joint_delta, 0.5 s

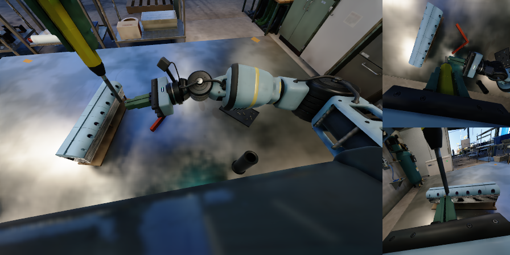R joints 106 26 -87 101 -45 17 -62, 488 122 920, 0 99 -16, 100 0 1, 2. L joints 152 31 -90 90 116 -105 63, 498 148 1086, -1 -1 -100, 0 -100 1, 30. Torso joints 321. Base. Camera 208 -11 1206, 51 -9 -85, -17 -99 0

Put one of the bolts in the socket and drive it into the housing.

R470475501475489496480498 L501499500499501499500470
